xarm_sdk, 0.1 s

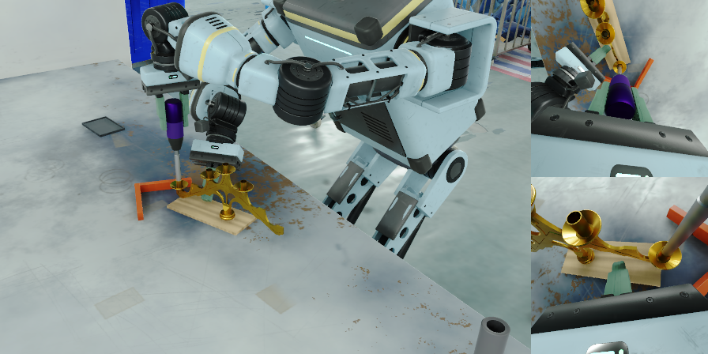R 503 12 785, 53 47 -70, 66 -75 -1, 0. L 548 -37 955, 0 1 -100, 99 -17 0, 36. Base. Camera 1000 1012 1442, -48 -73 -48, -84 54 1
right.set_servo_cartesian([503.2, 12.4, 784.6, -179.5, -45.2, 40.7])
right.set_gripper_position(0)
left.set_servo_cartesian([548.1, -37.4, 954.8, -179.9, -0.8, 80.2])
left.set_gripper_position(277)
base.move(0.0, 0.0, 0.0)

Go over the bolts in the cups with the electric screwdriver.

right.set_gripper_position(1)
left.set_servo_cartesian([548.1, -37.4, 949.8, -179.8, -0.8, 80.3])
left.set_gripper_position(2)
base.move(-0.2, 0.0, 0.0)
